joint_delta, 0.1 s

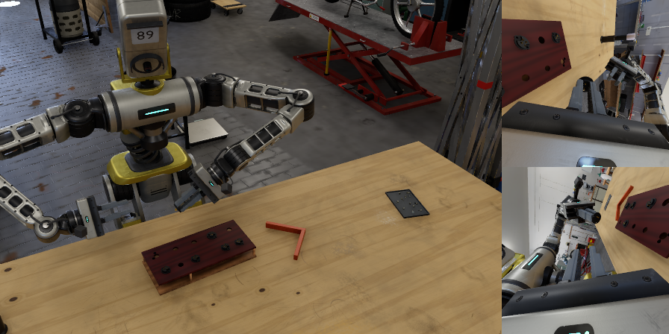R joints 59 84 -95 116 1 59 -66, 300 -177 959, 1 100 1, 50 0 -87, 17. L joints 91 44 -107 121 -64 22 32, 352 -27 949, -2 -85 -53, -33 -49 80, 11. Torso joints 383. Base. Camera 1405 -361 1794, -74 39 -55, 47 88 0

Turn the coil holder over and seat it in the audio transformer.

R494531474467496567470500 L632362393469388506772497 T502 B500500500
